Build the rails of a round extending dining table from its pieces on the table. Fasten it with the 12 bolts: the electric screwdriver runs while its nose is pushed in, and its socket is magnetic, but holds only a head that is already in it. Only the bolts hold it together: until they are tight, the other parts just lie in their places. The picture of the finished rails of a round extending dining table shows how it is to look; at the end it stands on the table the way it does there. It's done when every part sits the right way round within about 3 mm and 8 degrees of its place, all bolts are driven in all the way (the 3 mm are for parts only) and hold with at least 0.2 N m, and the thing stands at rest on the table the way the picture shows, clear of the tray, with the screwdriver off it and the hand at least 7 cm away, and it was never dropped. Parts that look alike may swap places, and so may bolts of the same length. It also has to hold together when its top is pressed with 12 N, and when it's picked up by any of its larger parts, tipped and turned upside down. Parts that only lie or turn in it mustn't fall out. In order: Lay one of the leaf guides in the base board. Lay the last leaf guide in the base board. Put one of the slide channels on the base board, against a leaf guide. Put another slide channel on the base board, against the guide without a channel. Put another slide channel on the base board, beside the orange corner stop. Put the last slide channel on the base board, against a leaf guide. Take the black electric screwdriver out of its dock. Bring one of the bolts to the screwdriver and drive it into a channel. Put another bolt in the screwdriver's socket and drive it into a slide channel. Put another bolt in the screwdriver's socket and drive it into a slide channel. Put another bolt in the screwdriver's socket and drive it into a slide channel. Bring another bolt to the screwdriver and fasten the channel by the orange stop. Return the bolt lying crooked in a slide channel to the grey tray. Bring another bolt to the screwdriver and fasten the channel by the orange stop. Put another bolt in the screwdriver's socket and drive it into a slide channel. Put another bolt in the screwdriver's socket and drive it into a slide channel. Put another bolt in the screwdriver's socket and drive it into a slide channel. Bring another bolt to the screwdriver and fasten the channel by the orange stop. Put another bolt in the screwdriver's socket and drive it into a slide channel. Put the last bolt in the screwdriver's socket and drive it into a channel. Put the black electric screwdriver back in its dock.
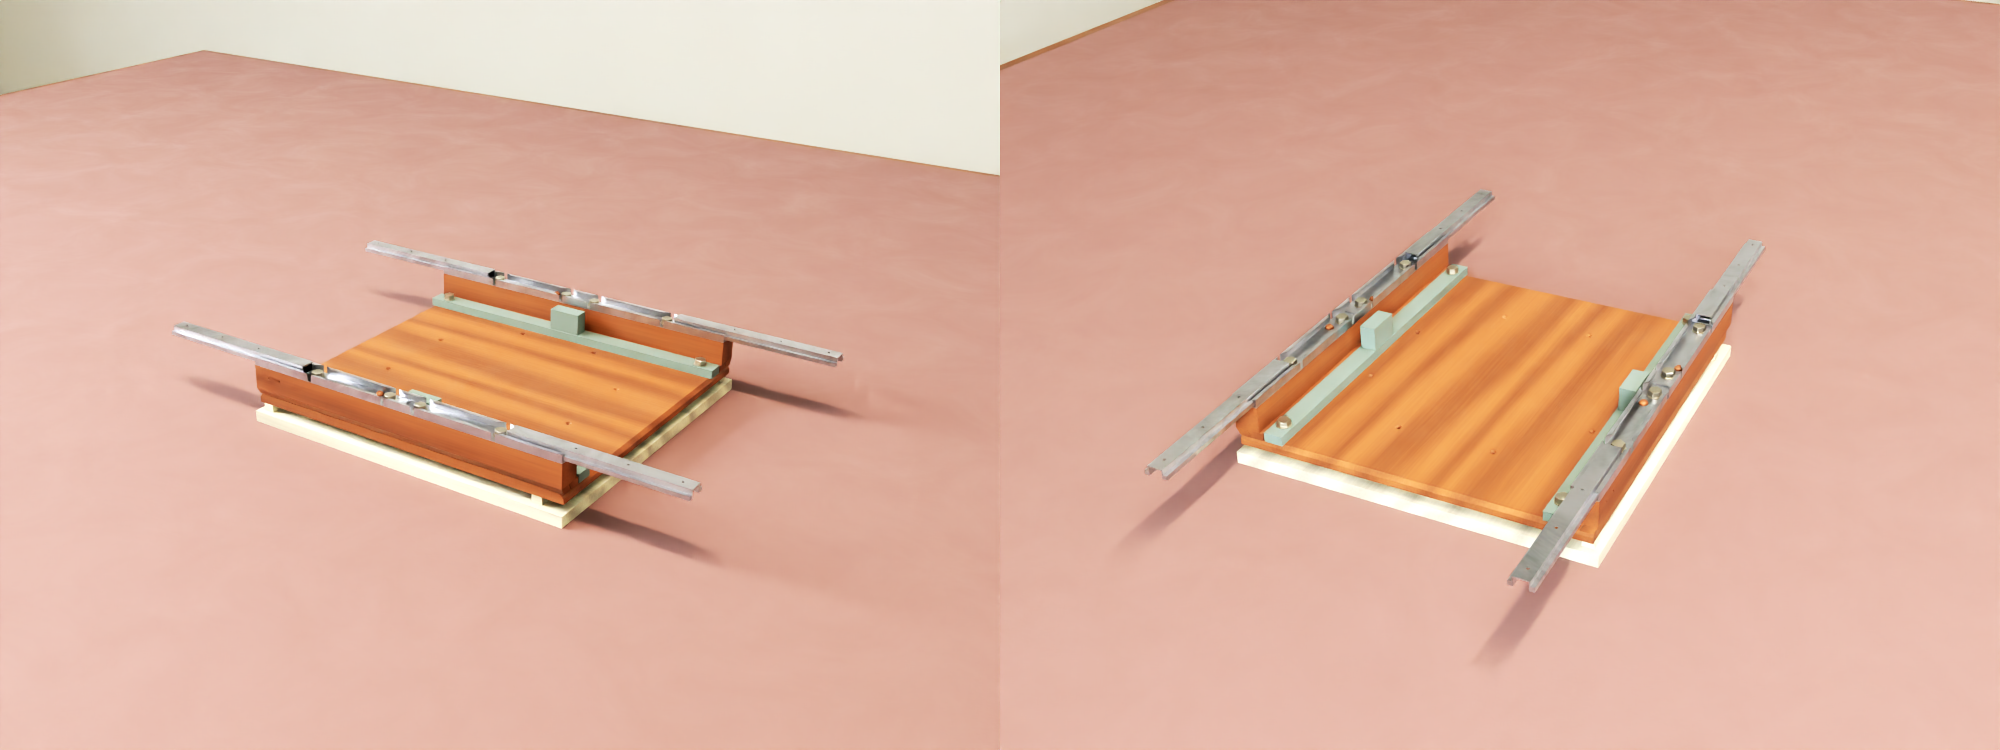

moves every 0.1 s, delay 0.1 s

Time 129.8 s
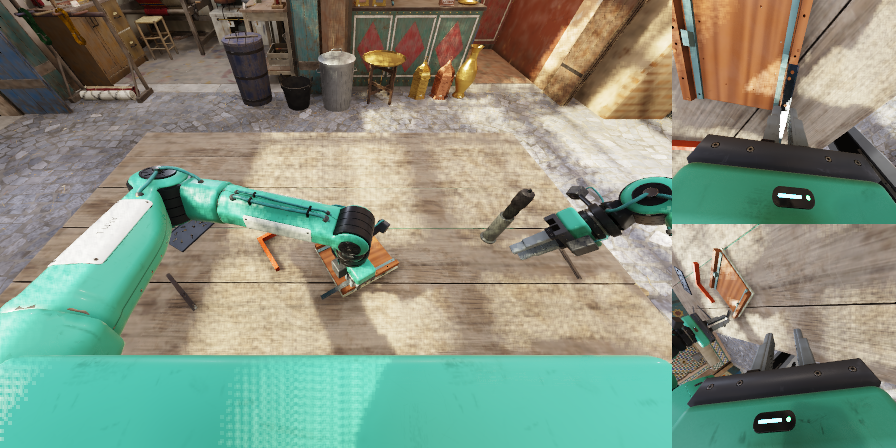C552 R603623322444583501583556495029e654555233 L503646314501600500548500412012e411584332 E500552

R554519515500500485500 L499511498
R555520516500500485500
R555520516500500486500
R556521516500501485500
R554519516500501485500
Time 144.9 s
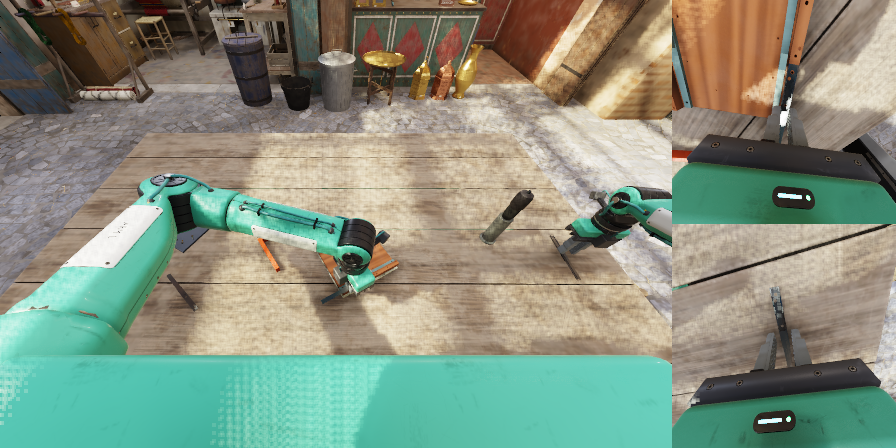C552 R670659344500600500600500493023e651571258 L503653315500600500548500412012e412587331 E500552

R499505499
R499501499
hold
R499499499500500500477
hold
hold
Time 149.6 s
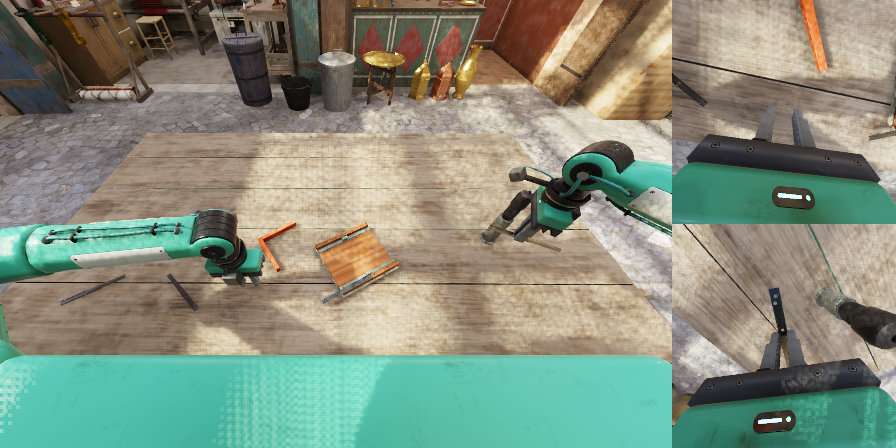C552 R604622334500600500543500590011e653563252 L435645315500600500600500507030e348578292 E500552

R447509513500483500500 L441504498500473500500
R449510515500485500500 L442504498500474500500
R449510516500486500500 L442502499500473501500
R449511517500486501500e476514547 L443501499500473501503
R450512518500485501500 L446502499500475500500
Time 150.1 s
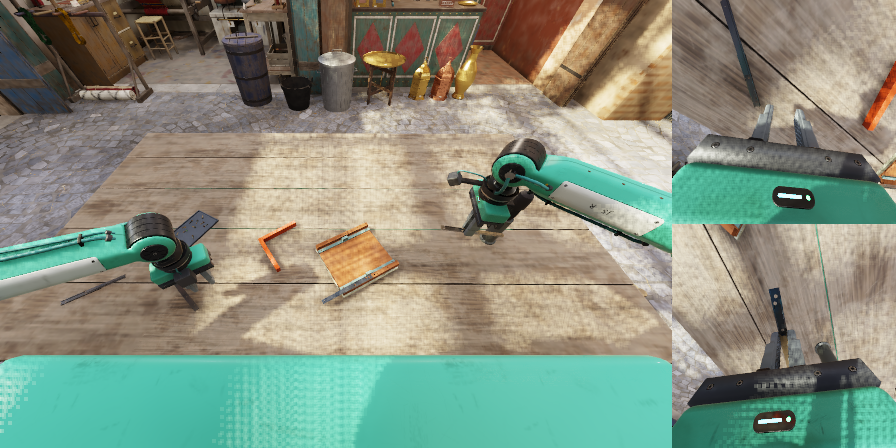C552 R577627342500600500516500599011e646572276 L404647315500600500585500553035e334568262 E500552

R449512518501485500500 L451505498500477500500
R449512518501485500500 L468511498500484500500
R449513519500485500500 L484515499500492500500
R450512519500486500500 L495512499
R450511518501486501500
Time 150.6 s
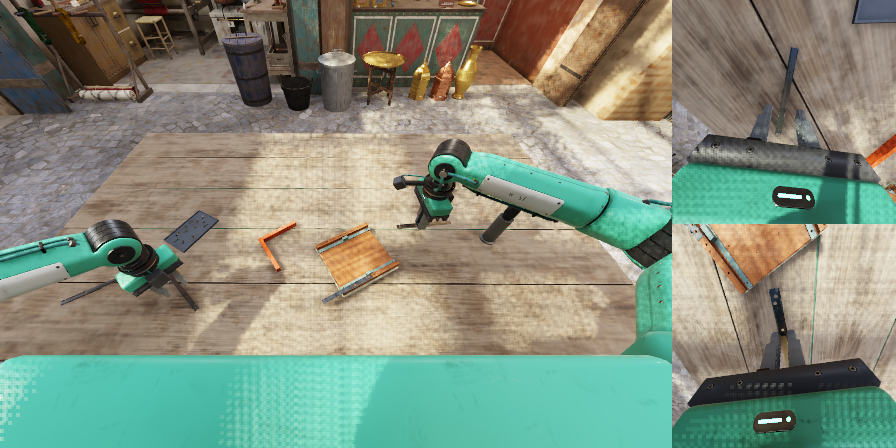C552 R548635354500600499486501599011e626581303 L386653314501600500565500576035e331563248 E500552

R450510517501485501500
R450510515501485500500
R450510515501486500500
R452510516501486500500
R461514513500489501500
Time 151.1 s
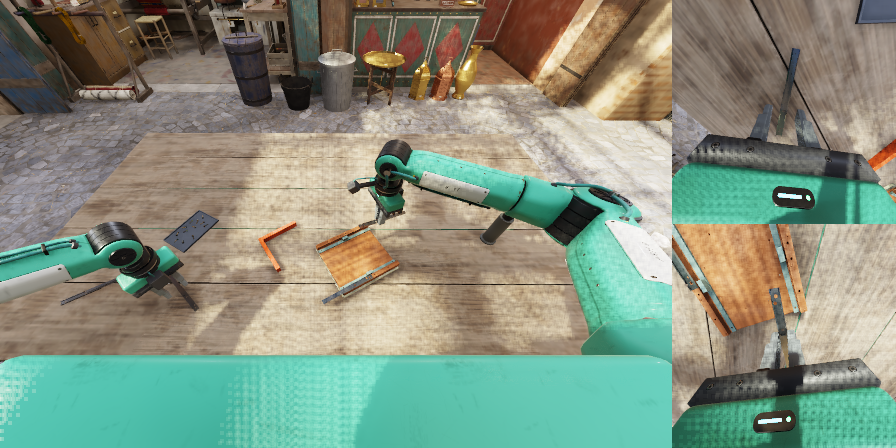C552 R521641363500600500460500592011e604585319 L387653314501600500565500576035e331563248 E500552

R473519509500492501500
R486521505501495501500
R495519501501498500500
R500511499
hold
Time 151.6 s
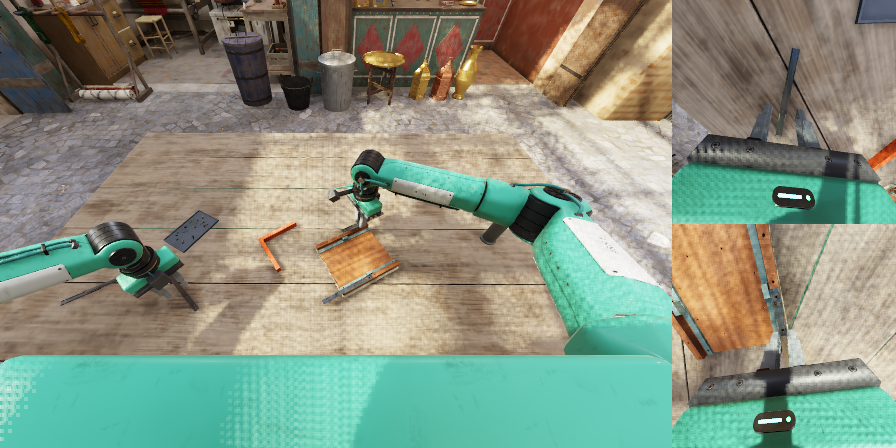C552 R513650366500600500453500588011e596590322 L387653314501600500565500576035e331563248 E500552

hold
R501499499
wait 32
R501500499
R502503499
R504506500500499500500
R504507500
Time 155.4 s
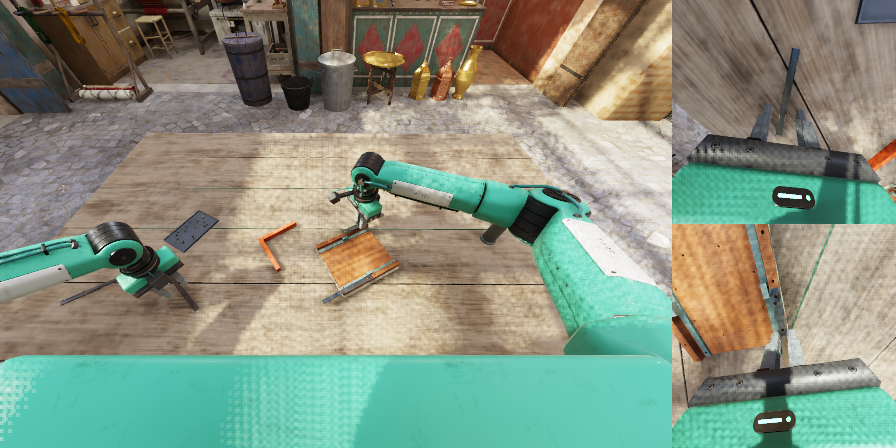C552 R514652366500600500452500588011e596590322 L387653314501600500565500576035e331563248 E500552

R502505499
R501503499
hold
hold
R501500500
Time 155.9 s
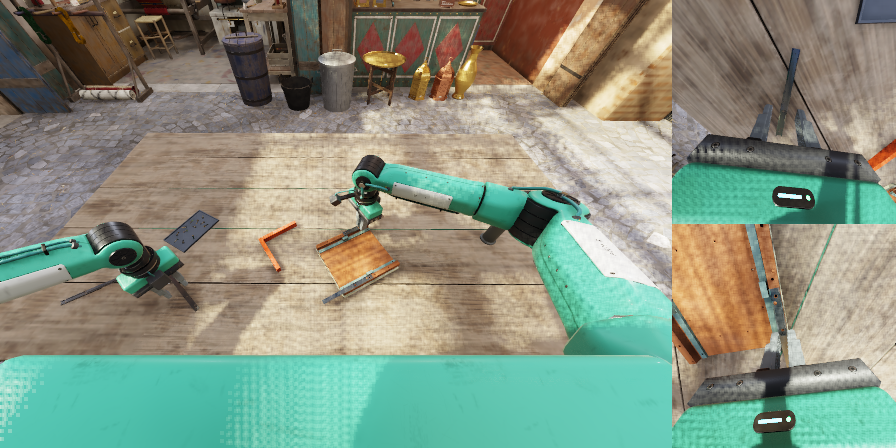C552 R514653366500600500452500588011e596591321 L387653314501600500565500576035e331563248 E500552

R501500499
R501501498
R501501499
R501502499
hold
R502503499
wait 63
L502503499500500501492
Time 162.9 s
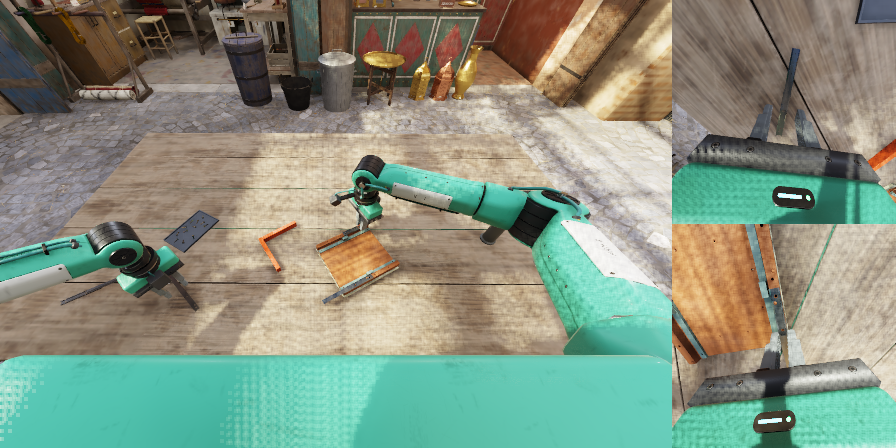C552 R514653366500600500452500588011e596591322 L387653314501600500565500576035e331563248 E500552

L504511498
L505516498500500501496
L504516498
L502512499
L501506500
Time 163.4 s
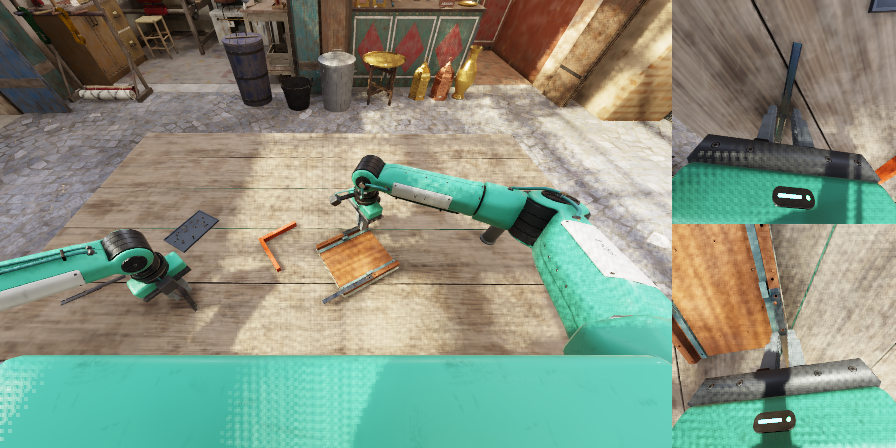C552 R514653366500600500452500588011e596591321 L388660314499600500566501576022e332565251 E500552

L501502500
hold
hold
L501499499500500500478
hold
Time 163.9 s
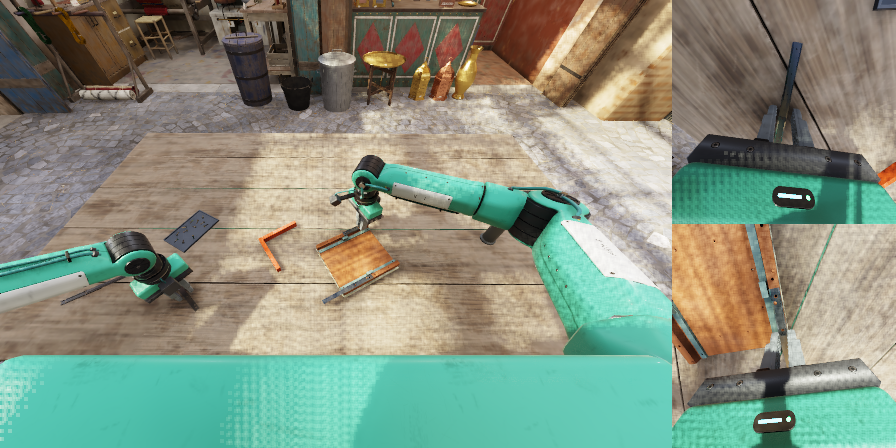C552 R514653366500600500452500588011e596591322 L388661314499600500566500576022e332566252 E500552

hold
hold
hold
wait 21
R502504499499500500514 L501498500
R502504499499500500510 L501490500
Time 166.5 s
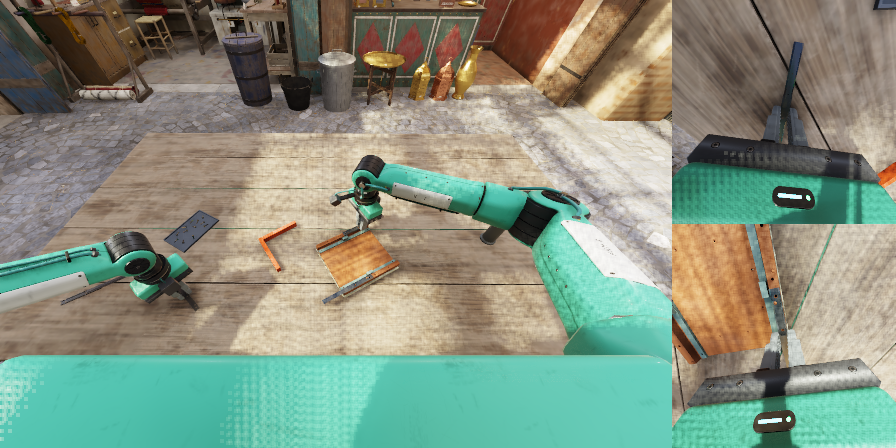C552 R514653366500600500452500588012e596591321 L388661314500600500566500576012e332566252 E500552

R501502500 L502480500
R500492499 L508468502500497500500
R500486499 L516462506500494500500
R501480499 L531471512500489501500
R501477499 L545485517500485501500e509514545
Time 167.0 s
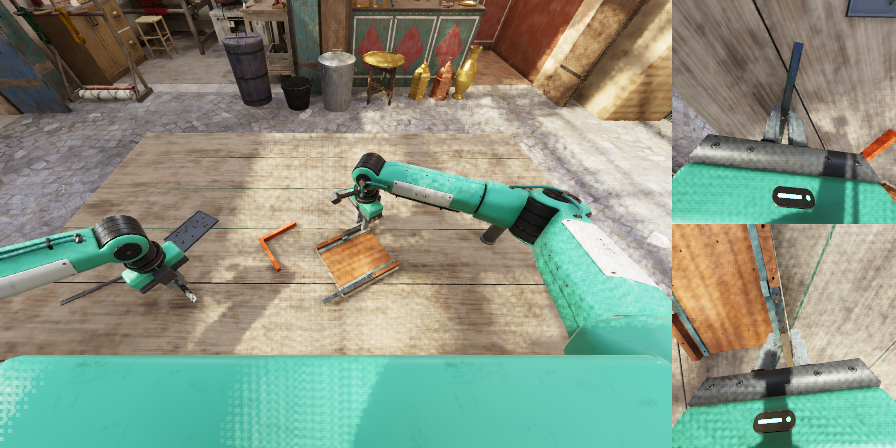C552 R515651366500600499452501588021e596590322 L392648316499600500561500579012e331564251 E500552

R501479500 L553494520500482500500
R502485500500501500500 L553496521500482500500
R507485498500505500500 L553498519500482500500e523519557
R514482497500510500500 L553498518501482500500
R524475497500516500500 L553497518501481500500
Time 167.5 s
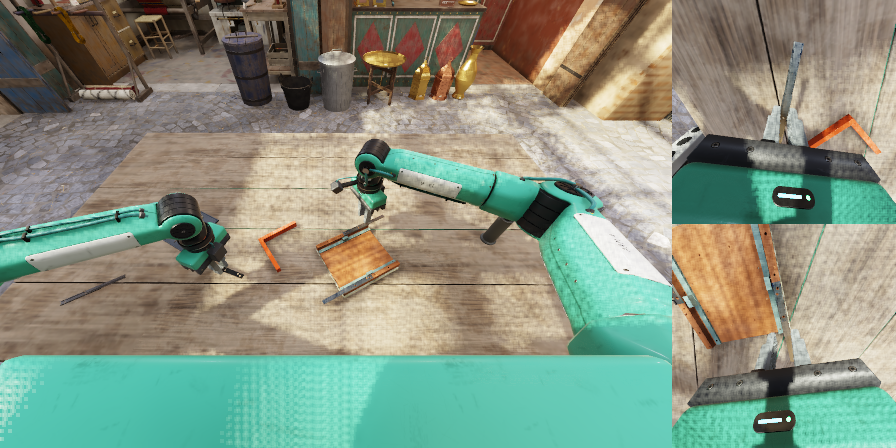C552 R516641366500600499456501590021e598586322 L419645326499600499533501594012e340573277 E500552

R533469497500522500500 L553497518501481499500
R538466497500526500500 L552498518500482499500
R540466497500527500504e529482486 L551498519500482500500
R541466497500529500500 L552497520500481500500
R541468495500529500500 L551496520501482500500
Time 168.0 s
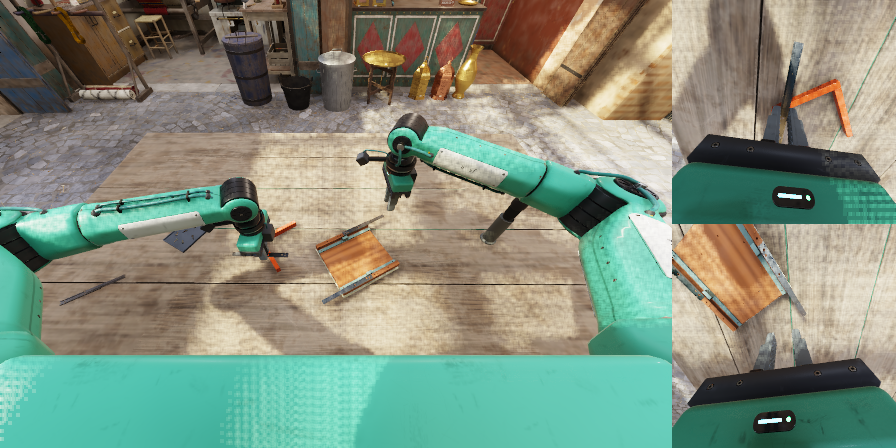C552 R534625365500600500498500600025e611579316 L446644336499600499499501600012e358582302 E500552

R543470495500530500500 L551497519501482500500e546509536
R545472496500531499500 L551497519501482500500
R546474497500533499500 L551498519501481499500
R547476497500534500506 L549499519500482499500
R547479497500534500500 L541505515500485500500
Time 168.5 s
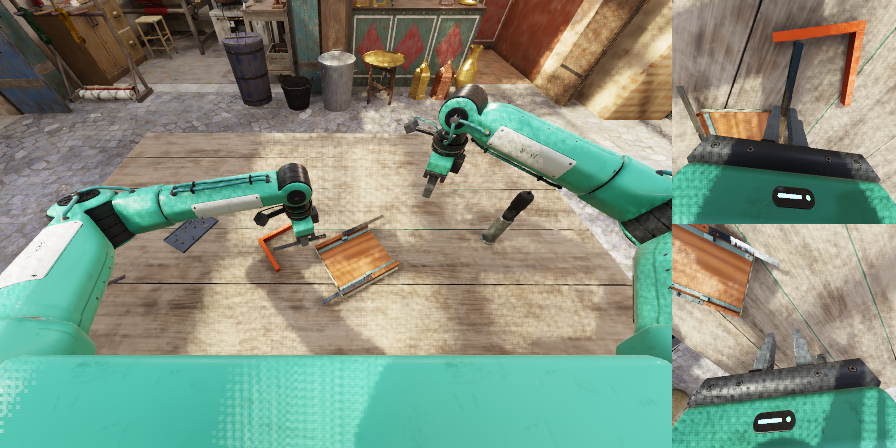C552 R557611363500600500553500585026e626572305 L473643346499600499466500594012e382587320 E500552

R548482496500534500505 L532511511501489500500
R548485496500536500500 L519516505501493499500
R549487496500536500506 L507517501
R549490496500536499500 L500512499
R550492495500537499508
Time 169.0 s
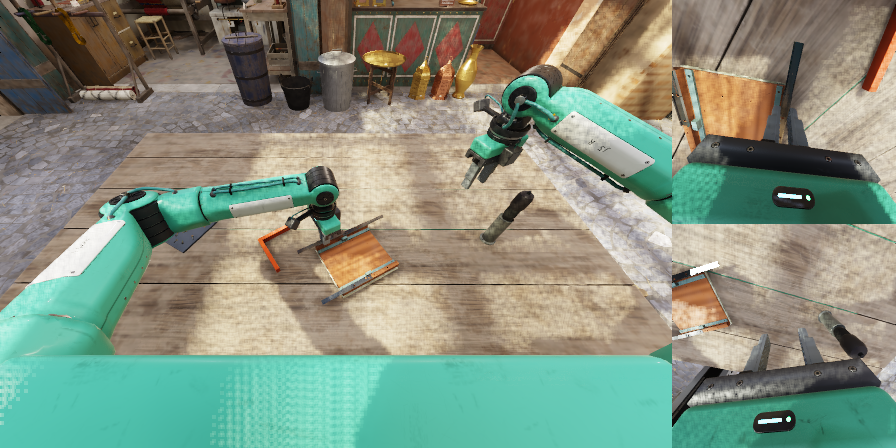C552 R583603361499600500594500535042e638568290 L485650350500600499453501588012e396593324 E500552

R551496495500537500500
R552499495500537500506 L499499499500499500500
R550501495500536500500
R545502495500533499503
R534502496500525499500
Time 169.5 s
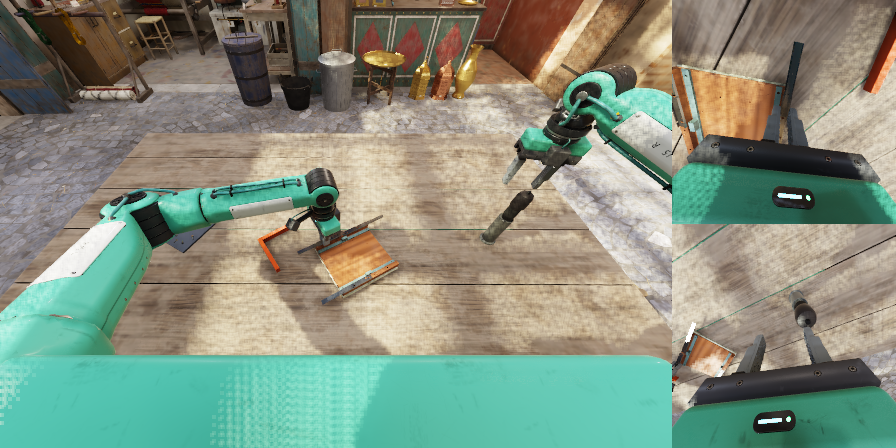C552 R610602359499600500595501469059e646566276 L485651350500600499452501588012e395593324 E500552

R523500497500518499500
R512499499500510500500
hold
hold
hold
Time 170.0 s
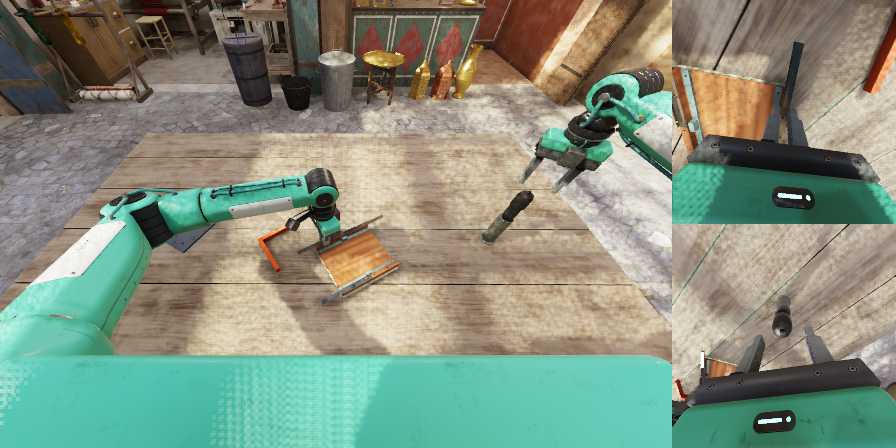C552 R619603358500600500586500448059e648565271 L485651350500600499452501588012e395593324 E500552

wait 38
L499501499
L498503498501501501500
L497505498
L498504498
Le500499501
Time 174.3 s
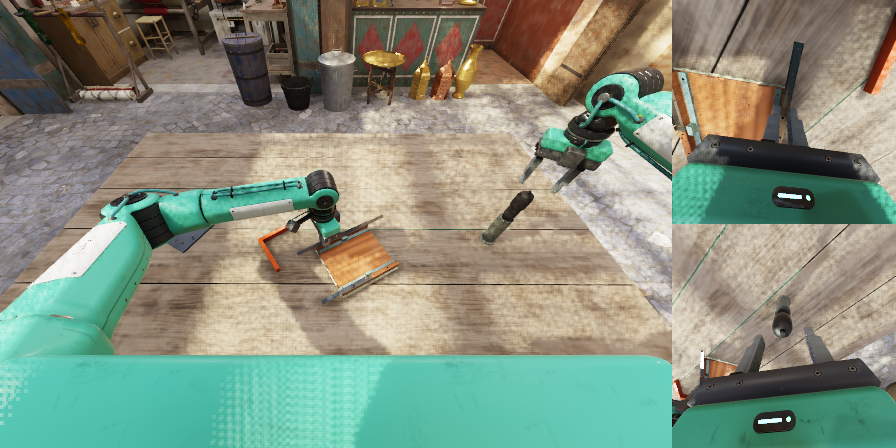C552 R619603358500600500586500449059e648565271 L484652350499600500453499588012e395594324 E500552

Re500498502 L498501498
L499500499e501499501
Re499499501
R499498498 L500499500
L499500500
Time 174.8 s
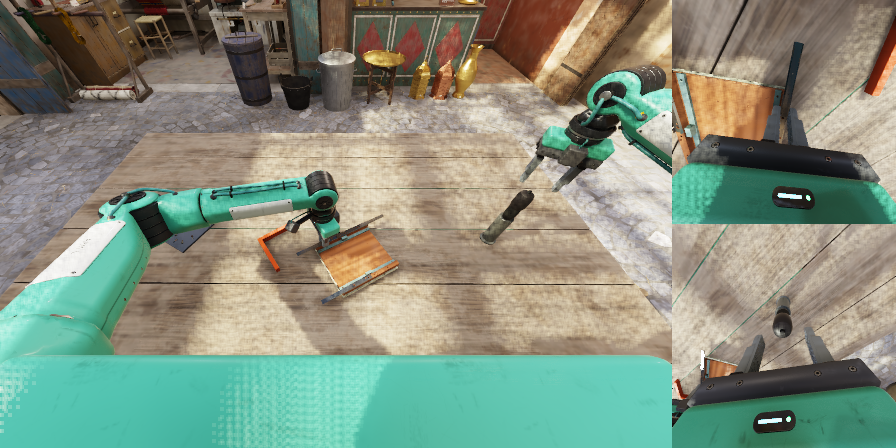C552 R619603358500600500586500449059e648564271 L484653350499600500453499588012e395593324 E500552

L499500500
L499500499
hold
L499501498500500499500
hold
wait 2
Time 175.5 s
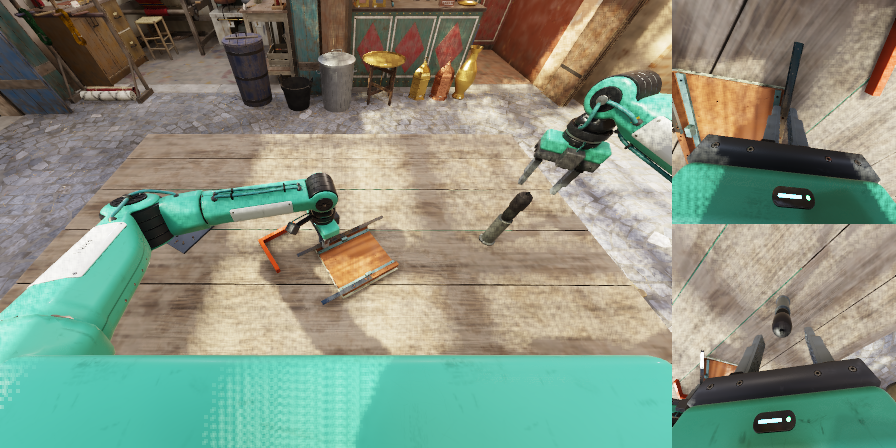C552 R619604358500600500586500449059e648565271 L484654350499600500453500588012e395594324 E500552

R499499499
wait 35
L499501499500500500515
L499501499500500500510
hold
hold
L500497499
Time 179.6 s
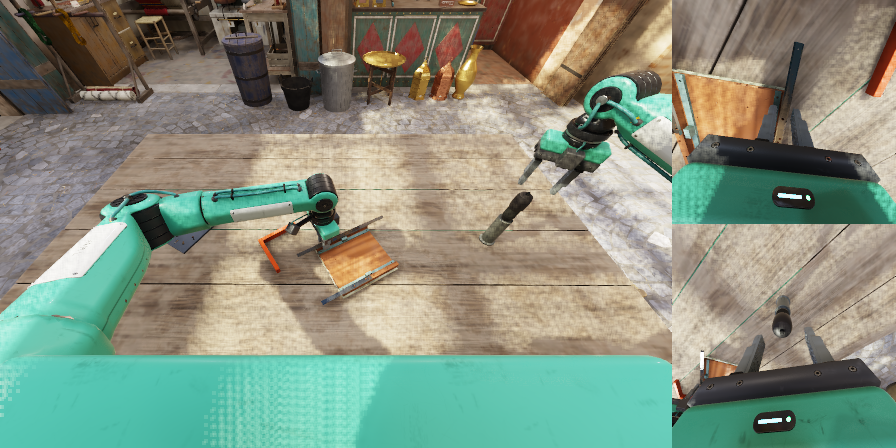C552 R619604358500600500586500449059e648565271 L484654350499600500453500588022e395594324 E500552

L500489499
L497480499
L485474497
L472474494500500500504
L459486491
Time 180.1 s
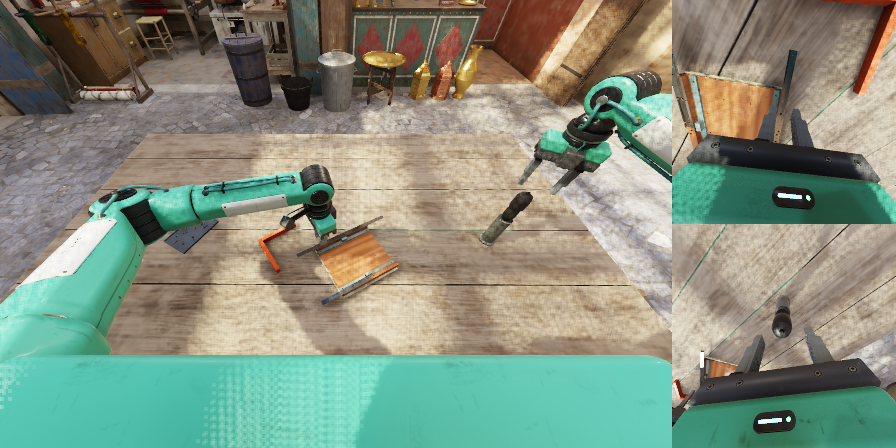C552 R619604358500600500586500449059e648565271 L478645349499600500453499588024e389590323 E500552

L451497488
L447501487500499500500
L447500487e455491471
L447500488
L448501488
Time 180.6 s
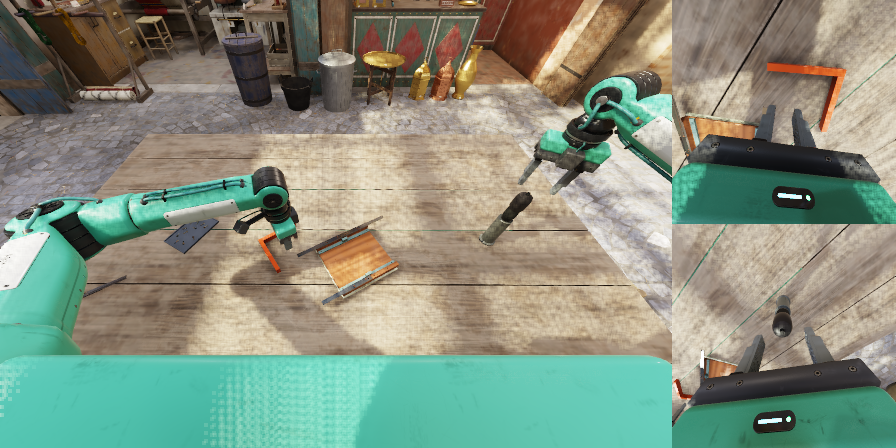C552 R619604358500600500586500449059e648566271 L455645344499600500452499588026e371587312 E500552

L447502488
L446501487500500500504
L446501487
L446500488
L447500488499499500500
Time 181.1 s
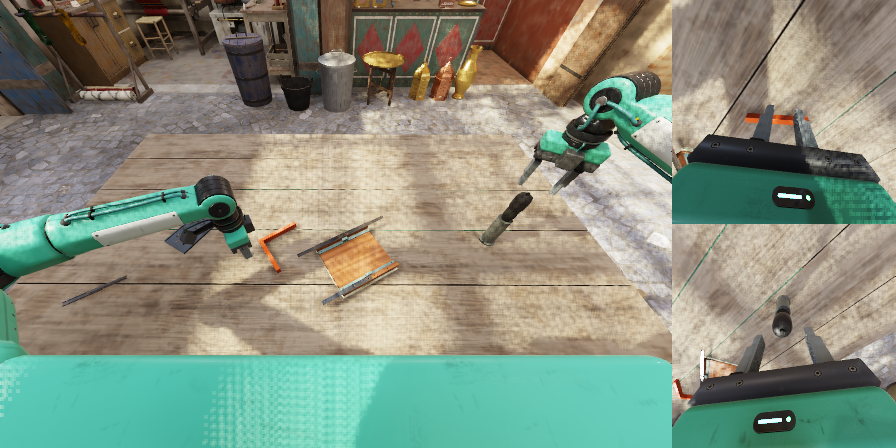C552 R619604358500600500586500449059e648565271 L427646338500600500452499588030e350582292 E500552

L447500488
L448501488
L446502489
L446503488
L446502489
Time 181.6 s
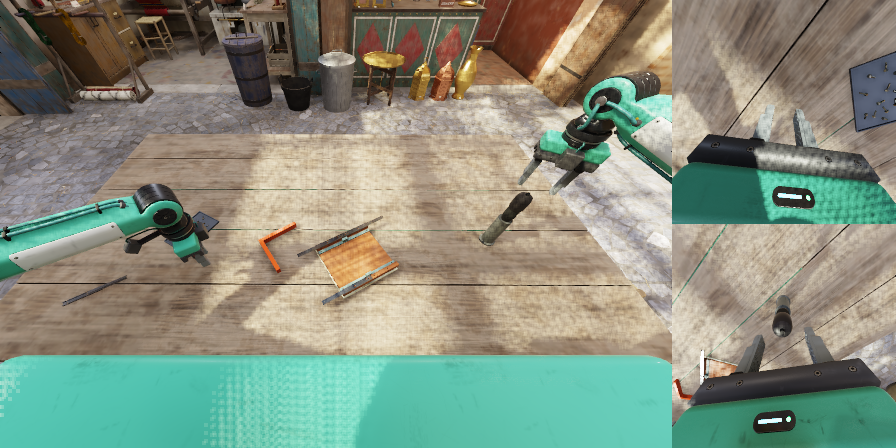C552 R619604358500600500586500449059e648566271 L399646333500600499451500587030e336573270 E500552

L447502489
L448501489501499500504
L449501488
L449501487
L449501487
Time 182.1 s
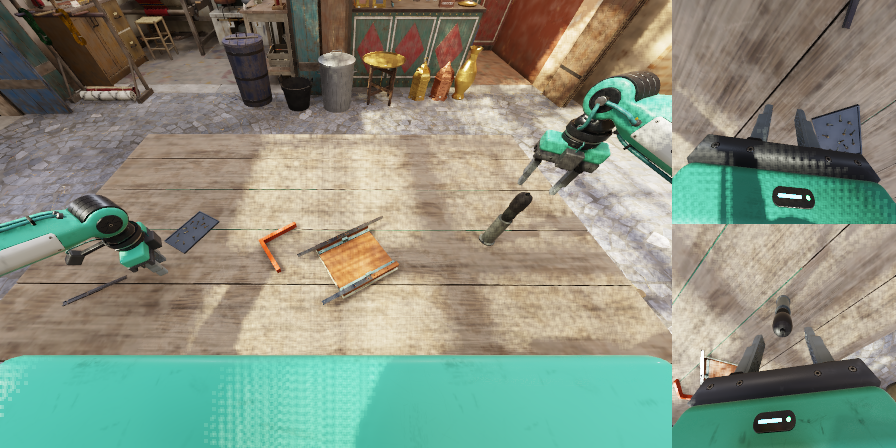C552 R619604358500600500586500449059e648566271 L369648327500600500450500587034e330562247 E500552

L447501487
L447501488
L447500489
L448500489e500495486
L447502488500499501500
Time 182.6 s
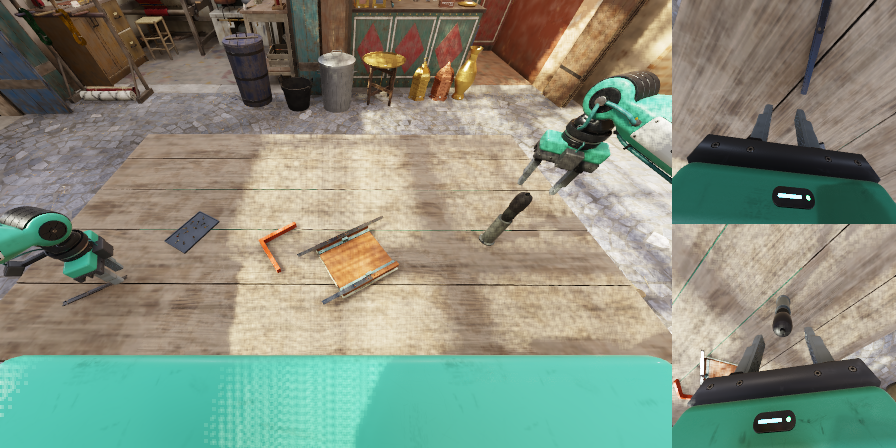C552 R619604358500600500586500449059e648565271 L344648322500600500450500587034e330556238 E500552

L450504489
L457506491
L472511494500500500500
L487513496
L497509498
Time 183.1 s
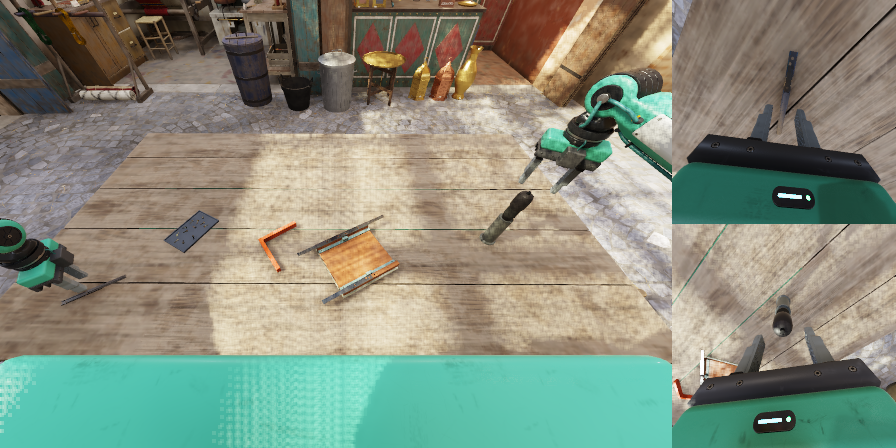C552 R619603358500600500586500449059e649565272 L323651318500600500450500586034e330554235 E500552

L500503499
hold
hold
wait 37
L500500499500500500493
L497506497500499500500
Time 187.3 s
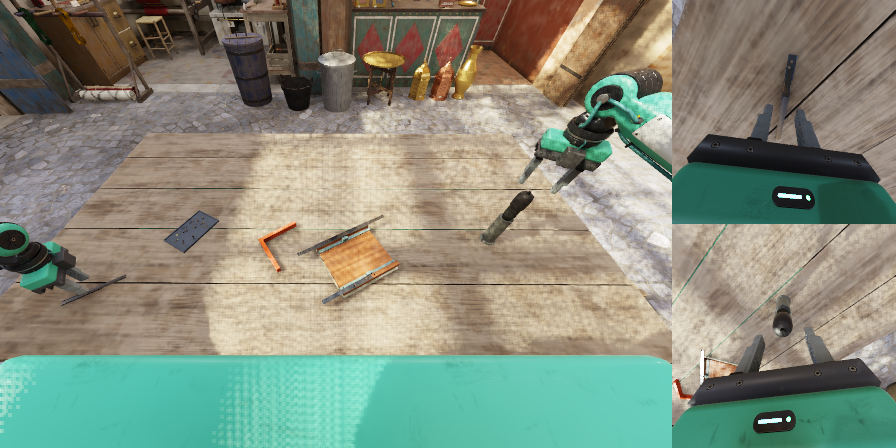C552 R619603358500600500586500449059e648565272 L322653318500600500450500586032e330555235 E500552

L494513495500499500496
L495516496500499500500
L497515498
L499511499
L500506499
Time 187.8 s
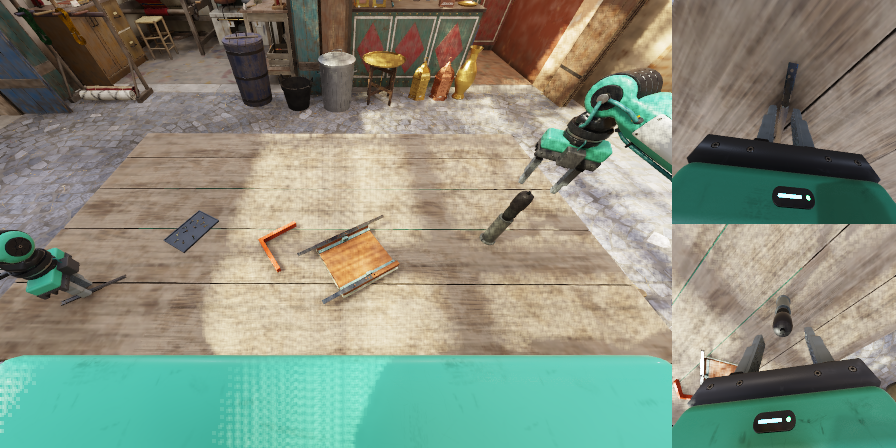C552 R619603358500600500586500449059e649565272 L320659317500600500448500586022e330556237 E500552

hold
hold
L501499500500500500478
hold
hold
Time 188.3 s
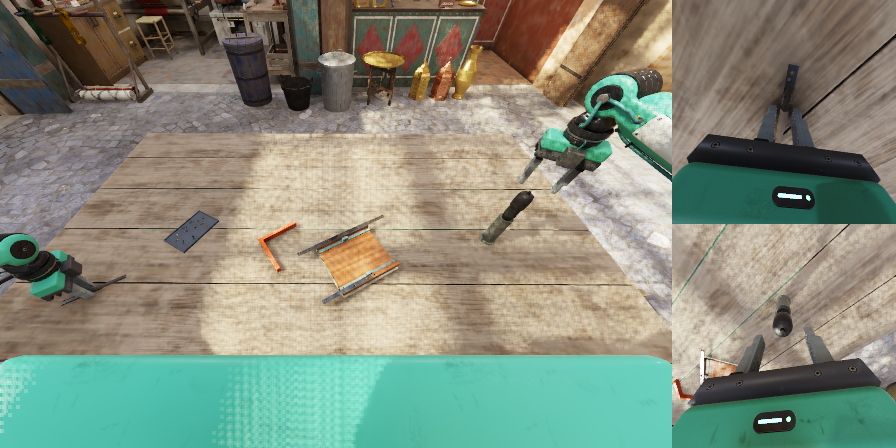C552 R619603358500600500586500449059e648565272 L320661317500600500448500586019e330557238 E500552

hold
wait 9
L500498499
L500490499
L500479499
L508468500
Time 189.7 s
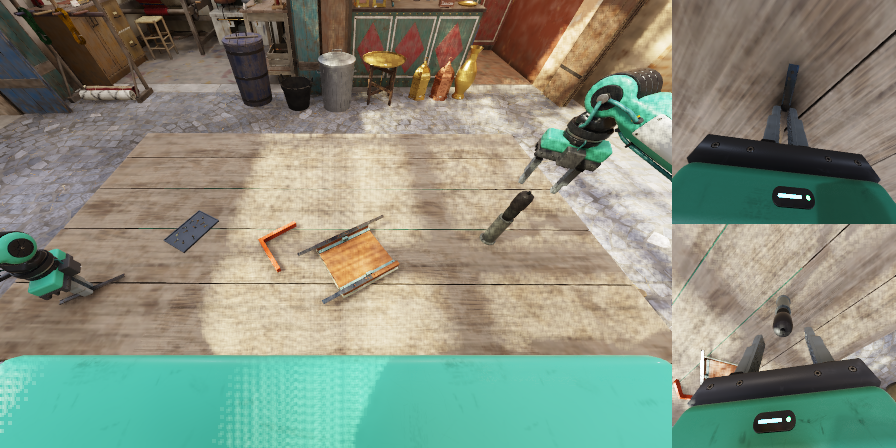C552 R619603358500600500586500449059e649565271 L320659317500600500448500586011e330556238 E500552

L518461501
L534468501
L547483502e500501496
Re499498501 L556495503
L558499504e499508510
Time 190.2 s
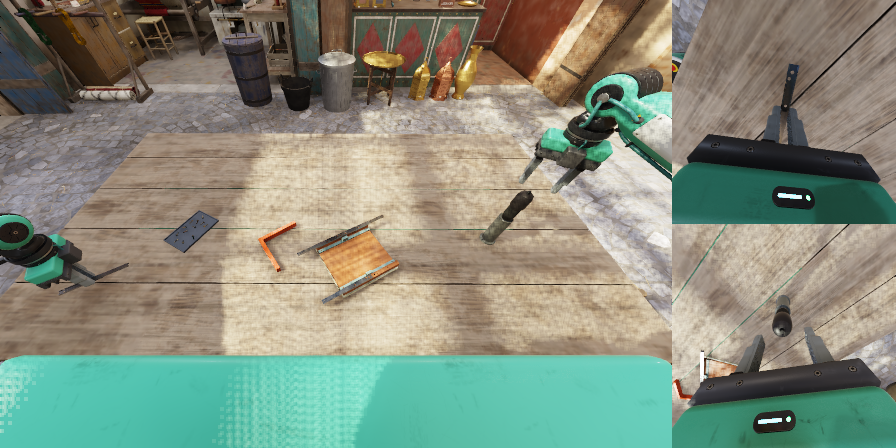C552 R619603359500600500586500449059e648565272 L336645318499600500448500586011e330552232 E500552

Re500497501 L557500504
L558501503
L556498504500501500500
L555500503
L555499504
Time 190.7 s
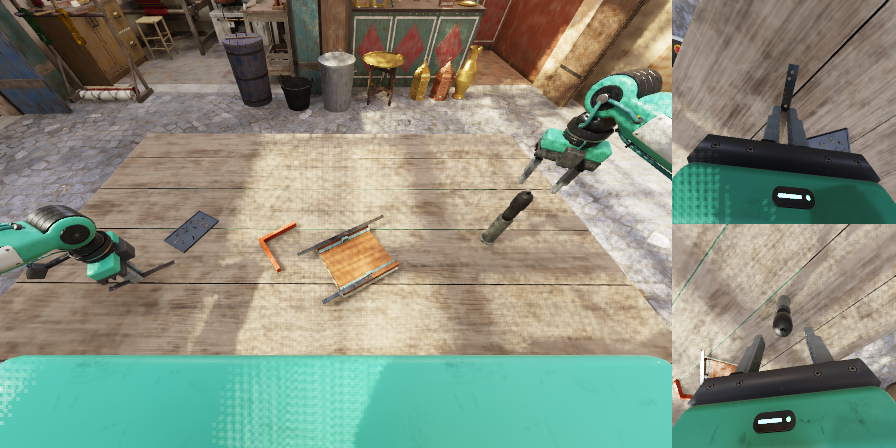C552 R619603359500600500586500449059e648565272 L366646320499600500449500586011e330557239 E500552

L554499504e503514531
Re499501501 L554498503
L555497502500501499500e506516536
L556497502
L556495504
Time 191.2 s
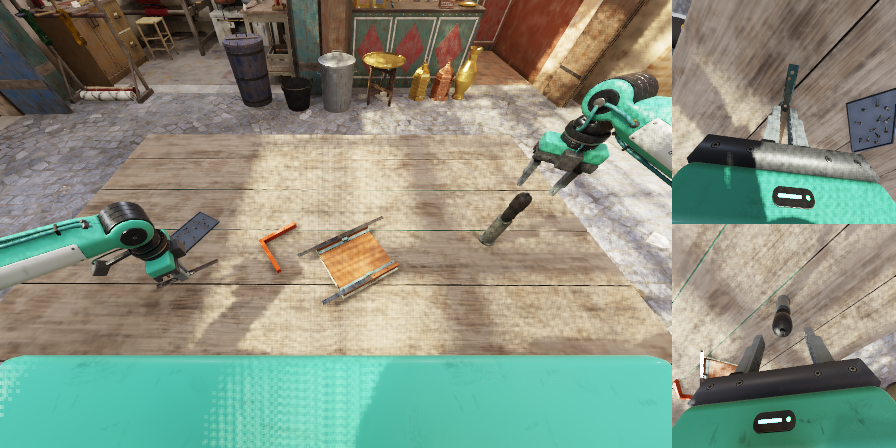C552 R619604358500600500586500449059e648566271 L395646321500600499450500587011e332566255 E500552

L555497504
L555498505
L555499504e524520550
L556500502
L556499503501501500500
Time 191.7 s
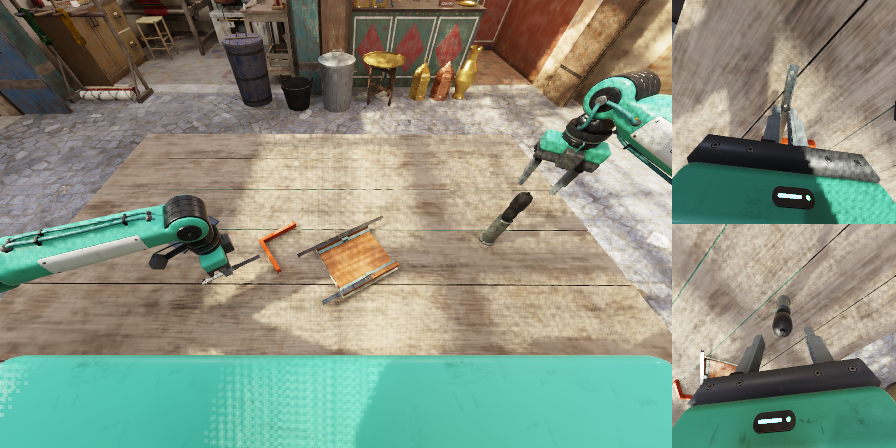C552 R619604358500600500586500449059e648566271 L427645324499600499450500587011e344579284 E500552

L554499505
L555498505
L555499503
L556499502e547514543
L557500503
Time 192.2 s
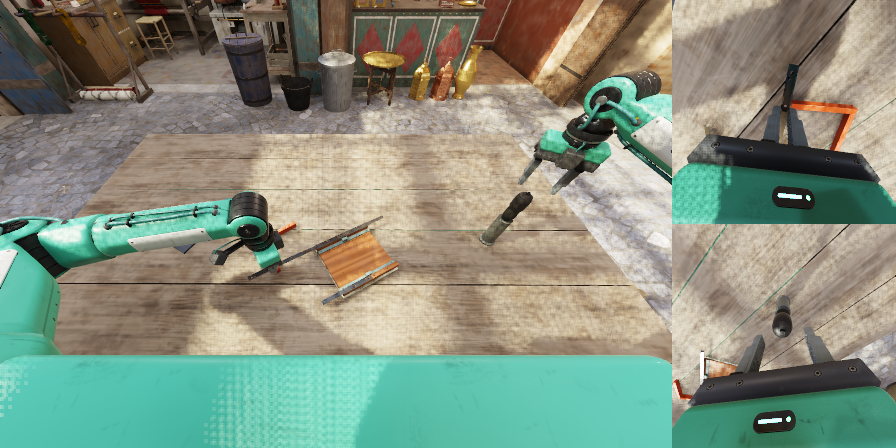C552 R619604358500600500586500449059e648566271 L453645325499600500451500587011e361588303 E500552

L557500504500501499500
L556499503
L555498503
L556498502
L555498502
